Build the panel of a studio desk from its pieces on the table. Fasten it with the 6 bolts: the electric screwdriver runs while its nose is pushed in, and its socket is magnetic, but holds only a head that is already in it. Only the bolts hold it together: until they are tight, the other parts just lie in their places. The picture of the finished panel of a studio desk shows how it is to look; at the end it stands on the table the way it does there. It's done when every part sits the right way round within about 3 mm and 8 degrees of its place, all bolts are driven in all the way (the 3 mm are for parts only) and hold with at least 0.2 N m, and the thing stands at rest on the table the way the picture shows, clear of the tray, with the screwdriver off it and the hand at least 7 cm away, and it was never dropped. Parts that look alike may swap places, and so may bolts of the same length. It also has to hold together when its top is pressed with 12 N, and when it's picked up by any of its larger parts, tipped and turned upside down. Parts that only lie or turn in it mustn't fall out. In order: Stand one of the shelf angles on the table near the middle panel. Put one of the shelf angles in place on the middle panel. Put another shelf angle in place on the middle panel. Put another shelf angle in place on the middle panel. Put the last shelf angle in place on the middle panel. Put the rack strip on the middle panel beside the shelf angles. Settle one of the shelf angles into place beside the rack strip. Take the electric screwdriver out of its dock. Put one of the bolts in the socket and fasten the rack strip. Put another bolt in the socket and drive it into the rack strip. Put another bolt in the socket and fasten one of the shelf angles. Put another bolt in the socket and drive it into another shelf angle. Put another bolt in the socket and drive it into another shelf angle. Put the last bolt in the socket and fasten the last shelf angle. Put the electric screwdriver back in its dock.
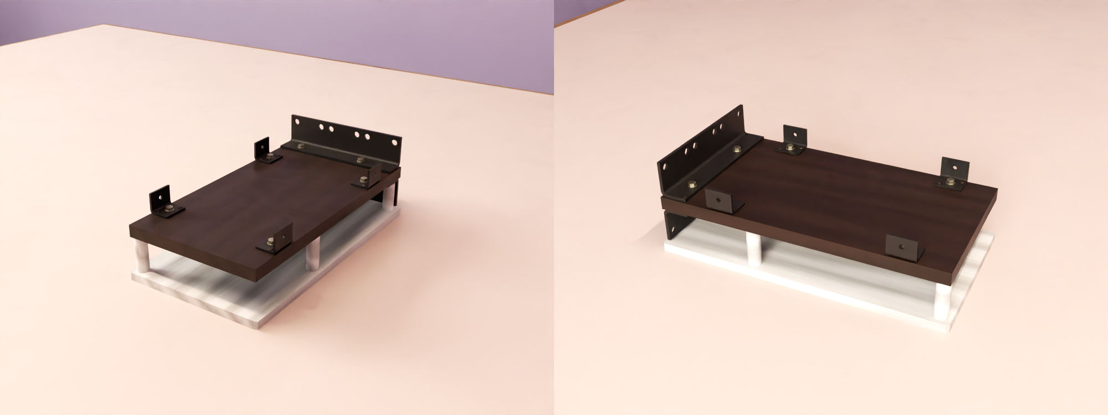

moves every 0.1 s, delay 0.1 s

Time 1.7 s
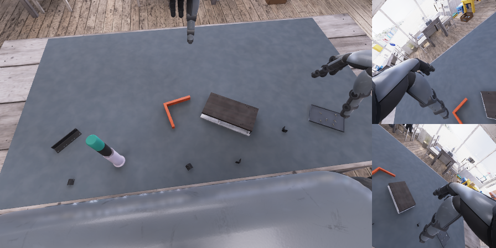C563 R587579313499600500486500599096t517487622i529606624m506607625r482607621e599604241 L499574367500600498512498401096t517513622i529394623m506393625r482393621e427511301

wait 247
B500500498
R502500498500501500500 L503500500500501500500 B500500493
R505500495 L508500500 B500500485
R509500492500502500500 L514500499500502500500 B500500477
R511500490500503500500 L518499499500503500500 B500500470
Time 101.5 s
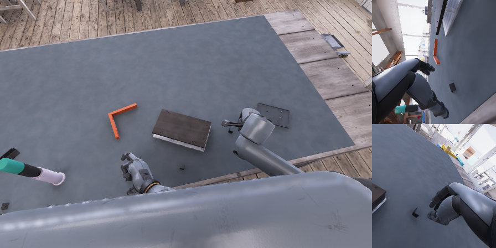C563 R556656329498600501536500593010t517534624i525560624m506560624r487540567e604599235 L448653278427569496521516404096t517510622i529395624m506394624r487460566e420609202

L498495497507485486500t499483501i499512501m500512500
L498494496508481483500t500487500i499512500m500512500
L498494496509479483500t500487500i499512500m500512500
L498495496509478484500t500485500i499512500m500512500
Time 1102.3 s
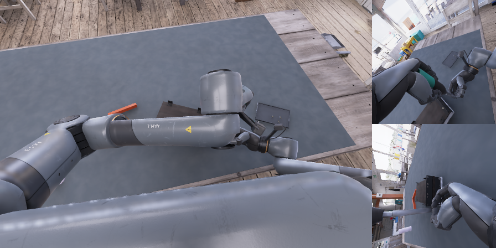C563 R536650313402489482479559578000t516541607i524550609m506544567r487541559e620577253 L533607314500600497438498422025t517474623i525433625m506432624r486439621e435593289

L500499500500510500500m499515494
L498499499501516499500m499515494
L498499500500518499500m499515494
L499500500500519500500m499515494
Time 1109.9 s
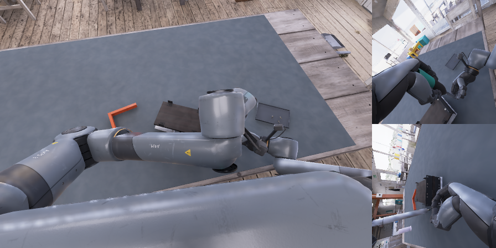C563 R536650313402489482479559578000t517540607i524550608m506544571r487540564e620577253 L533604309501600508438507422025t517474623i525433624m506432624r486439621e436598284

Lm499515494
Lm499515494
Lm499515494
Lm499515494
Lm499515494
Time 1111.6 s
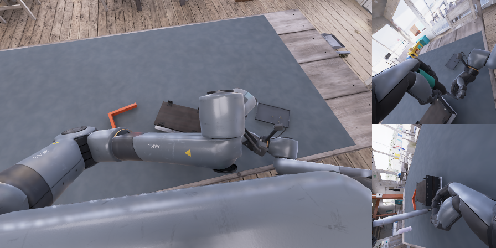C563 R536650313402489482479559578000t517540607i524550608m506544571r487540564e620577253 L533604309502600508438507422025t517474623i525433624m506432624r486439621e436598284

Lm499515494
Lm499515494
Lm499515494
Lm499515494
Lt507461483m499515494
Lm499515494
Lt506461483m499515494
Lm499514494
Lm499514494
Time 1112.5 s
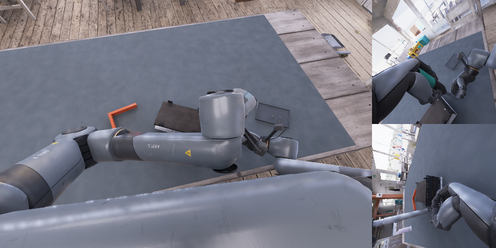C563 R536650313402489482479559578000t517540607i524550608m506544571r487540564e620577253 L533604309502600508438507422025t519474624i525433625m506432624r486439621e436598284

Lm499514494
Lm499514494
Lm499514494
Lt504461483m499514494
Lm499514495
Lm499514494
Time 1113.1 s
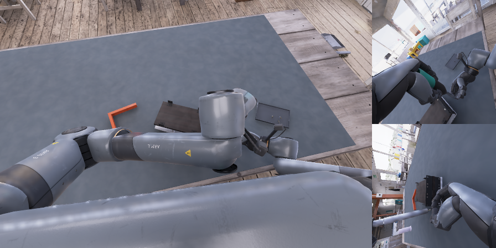C563 R536650313402489482479559578000t517540607i524550608m506544571r487540564e620577253 L533604309502600508438507422025t518474623i525433624m506432624r486439621e436598284

Lm499514494
Lm499515494
Lm499515494
Lm499515494
Lm499515494
Lm499515494
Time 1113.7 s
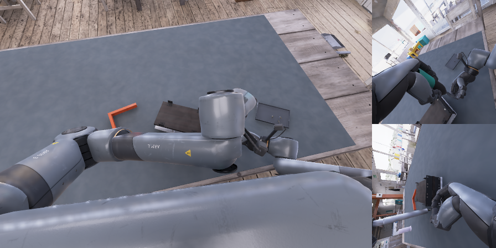C563 R536650313402489482479559578000t517540607i524550608m506544571r487540564e620577253 L533604309502600508438507422025t517474623i525433624m506432624r486439621e436598284

Lm499515494
Lm499515494
Lm499515494
Lm499515494
Lm499515494
Lm499515494
Lm499515494
Lm499515494
Lm499515494
Lm499515494
Lm499515494
Lm499515494
Lm499515494
Lm499515494
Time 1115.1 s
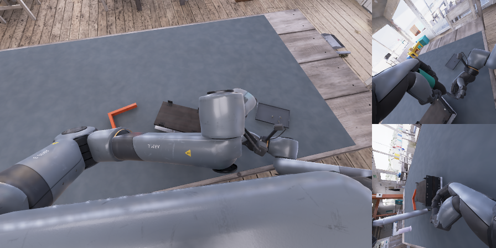C563 R536650313402489482479559578000t517540607i524550608m506544571r487540564e620577253 L533604309502600508438507422025t517474623i525433624m506432624r486439621e436598284

Lm499515494
Lm499515494
Lm499515494
Lm499515494
Lm499515494
Lm499515494
Lm499515494
Lm499515494
Lm499515494
Lm499515494
Lm499515494
Lm499515494
Lm499515494
Lm499515494
Lm499515494
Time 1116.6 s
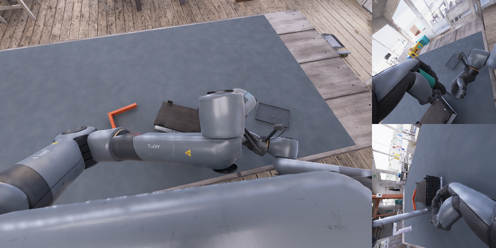C563 R536650313402489482479559578000t517540607i524550608m506544571r487540564e620577253 L533604309502600508438507422025t517474623i525433624m506432624r486439621e436598284

Lm499515494
Lm499515494
Lm499515494
Lm499515494
Lm499515494
Lm499515494
Lm499515494
Lm499515494
Lm499515494
Lm499515494
Lm499515494
Lm499515494
Lm499515494
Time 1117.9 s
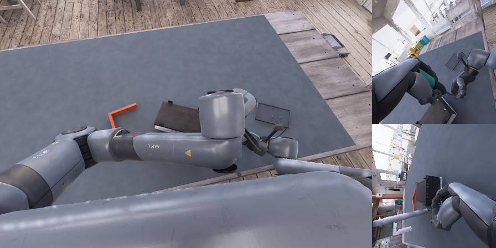C563 R536650313402489482479559578000t517540607i524550608m506544571r487540564e620577253 L533604309502600508438507422025t517474623i525433624m506432624r486439621e436598284

Lm499515494
Lm499515494
Lm499515494
Lm499515494
Lm499515494
Lm499515494
Lm499515494
Lm499515494
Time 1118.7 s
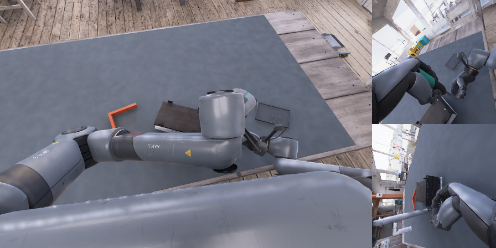C563 R536650313402489482479559578000t517540607i524550608m506544571r487540564e620577253 L533604309502600508438507422025t517474623i525433624m506432624r486439621e436598284

Lm499515494
Lm499515494
Lm499515494
R504499501501500499500i500501500m500500501 L498495503500501500500m499515494
R512497505502500499500t500497500i500504500m500500502r500500501 L493488510499504500500m499515494
R513491512508499496500t500494500i501509500m500500503r500500503 L488486520498509501500m499515494
R504479521517497490500t500493500i501509500m500500503 L481491531498513501500m499515494e477487507
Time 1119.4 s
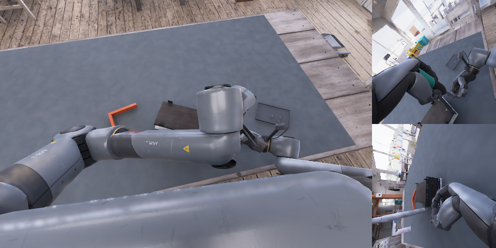C563 R539649315402492482480557580000t517539607i524552608m506544573r487540564e621574254 L531601313502600507434506425025t517474623i525433624m506432624r486439621e433596286

R494470526523496486500 L476497540497516501500m499515494
R490468528525496484500i500503501 L473499543497518501500m499515494
R489471527525497484500 L473499544497518501500m499515494
R489475526525497484500 L474499544497517501500m499515494
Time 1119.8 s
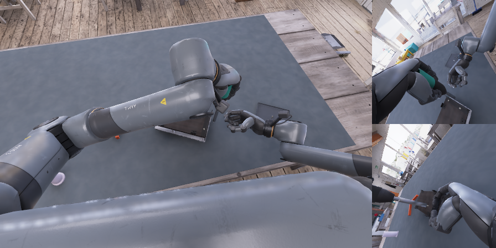C563 R537638326405520478484530594003t517533607i525560609m506543575r487540566e623569254 L522601330501600502418502443025t517474623i525433624m506432624r486439621e423589289

R490481526525497483500 L477501540497515500500m499515494
R490486528524498483500 L482507530498512500500m499515494
R489492527524499482500 L488513519499508500500m499515494
R488499527523499481500 L495517508m499515494
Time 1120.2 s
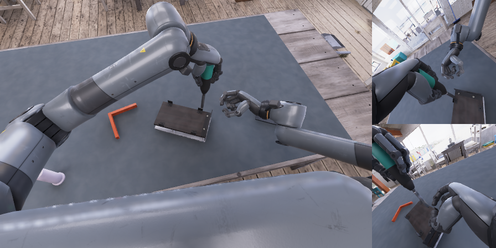C563 R532631338415551487484498599003t517532607i525560609m506544575r487540566e622572255 L513603346500600498408499462025t517474623i525433624m506432624r486439621e419585291

R488505527522499480500 L499518501m499515494
R488512527522500479500 L501518499m499515494
R488518528521501478500 L502514500m499515494
R488524529520502477500 L501507500m499515494
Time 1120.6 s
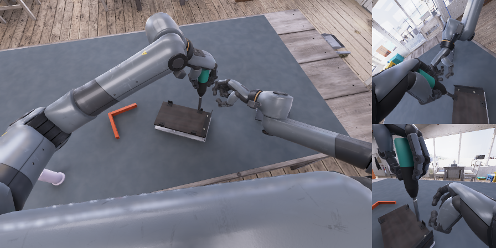C563 R527636350435575508478471593003t517532607i525560609m506544575r487540566e615583260 L512611347500600498407499463025t517474623i525433624m506432624r486439621e419587289

R489526526517502480500 Lm499515494
R492527518512501484500 Lm499515494
R495525510507501490500 L500498499m499515494
R497522504503501496500 Lm499515494
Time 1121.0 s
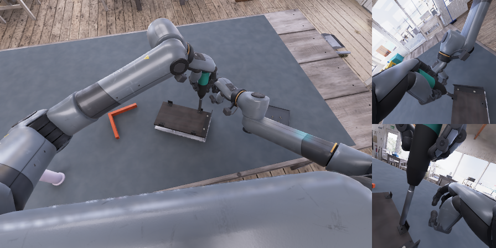C563 R524648361458586527470458586003t517532607i525560609m506544575r487540566e605596262 L513613347500600498407499463025t517474623i525433624m506432624r486439621e419587289

R500516501 Lm499515494
R500508499 Lm499515494
Lm499515494
Lm499515494
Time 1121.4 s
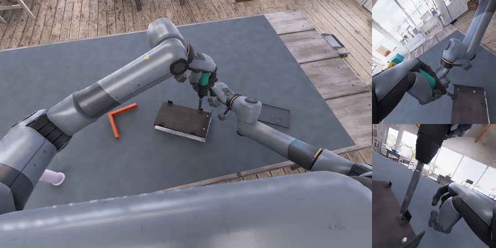C563 R524654361459587529470458585003t517532607i525560609m506544575r487540566e602599261 L513613347500600498407499463025t517474623i525433624m506432624r486439621e419587289

R500499500 Lm499515494
Lm499515494
Lm499515494
Lm499515494
Lm499515494
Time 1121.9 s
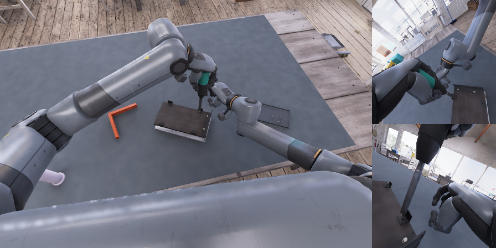C563 R524654362459587529470458585003t517532607i525560609m506544575r487540566e602599261 L513613347500600498407499463025t517474623i525433624m506432624r486439621e419587289

Lm499515494
Lm499515494
Lm499515494
Lm499515494
Lm499515494
Lm499515494
Lm499515494
Lm499515494
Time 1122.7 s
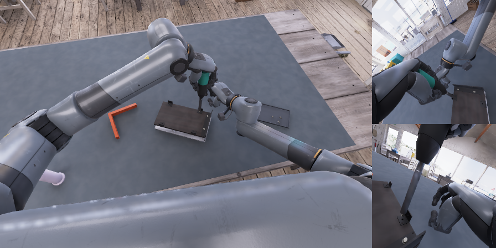C563 R524654362459587529470458585003t517532607i525560609m506544575r487540566e602599261 L513613347500600498407499463025t517474623i525433624m506432624r486439621e419587289

Lm499515494
Lm499515494
Lm499515494
Lm499515494
Lm499515494
Lm499515494
Lm499515494
Lm499515494
Lm499515494
Lm499515494
Lm499515494
Lm499515494
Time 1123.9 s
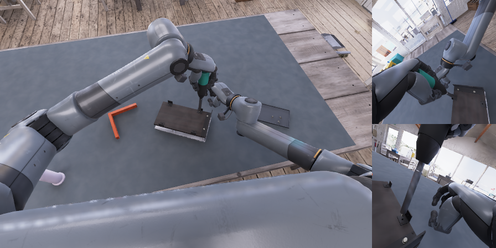C563 R524654362459587529470458585003t517532607i525560609m506544575r487540566e602599261 L513613347500600498407499463025t517474623i525433624m506432624r486439621e419587289

Lm499515494
Lm499515494
Lm499515494
Lm499515494
Lm499515494
Lm499515494
Lm499515494
Lm499515494
Lm499515494
Lm499515494
Lm499515494
Lm499515494
Lt506461483m499515494
Lm499515494
Lm499515494
Lm499515494
